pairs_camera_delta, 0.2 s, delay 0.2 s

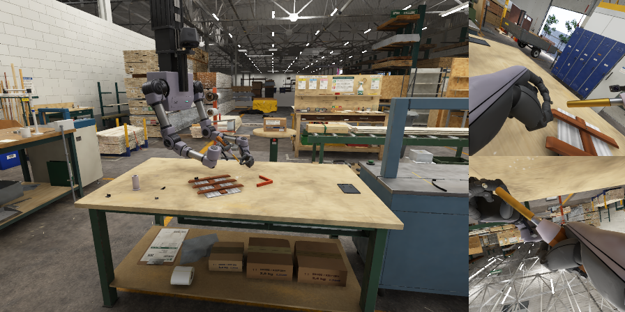R -12 -99 1727, 69 -61 39, -30 26 92, 0, tips 35 63 103, 21 37 68, 5 36 68, -11 32 64, -25 30 61. L 58 60 1735, -49 59 -64, -81 -4 58, 0, tips 16 -41 108, 21 -51 109, 5 -44 67, -12 -41 59, -27 -39 54. Base. Camera 1384, 0 -97 -26

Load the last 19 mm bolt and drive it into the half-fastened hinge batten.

R: position x=+0 y=+0 z=+0 rotation rx=-0.2 ry=-0.2 rz=+0.2 thumb thumb_x=+0 thumb_y=+2 thumb_z=+0 index index_x=-1 index_y=+8 index_z=-10 middle middle_x=+2 middle_y=+10 middle_z=-10 ring ring_x=+1 ring_y=+10 ring_z=-11 little little_x=+0 little_y=+9 little_z=-14 | L: position x=-15 y=-8 z=-9 rotation rx=-1.4 ry=+1.2 rz=+0.4 thumb thumb_x=+1 thumb_y=-2 thumb_z=+0 index index_x=+0 index_y=+3 index_z=-2 middle middle_x=+0 middle_y=+0 middle_z=+0 ring ring_x=+0 ring_y=+0 ring_z=+0 little little_x=+0 little_y=+0 little_z=-1 | base forward=+0 left=+0 turn_left=+0.0
